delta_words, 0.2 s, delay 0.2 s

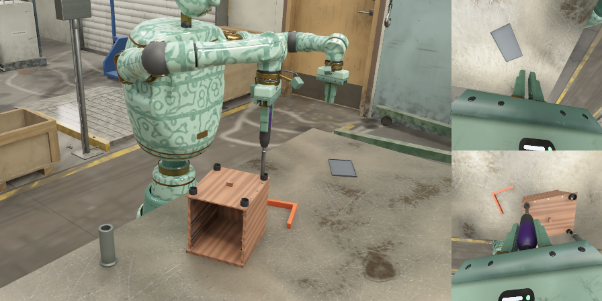R 125 458 1235, 2 100 -1, -34 -1 -94, 31. L 418 544 1768, -1 100 0, -77 0 64, 8. Base. Camera 809, 1 40 92, 100 -3 0

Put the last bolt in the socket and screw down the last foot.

R right 1 down 4 tipaway 0 close 10 L right 0 open 1
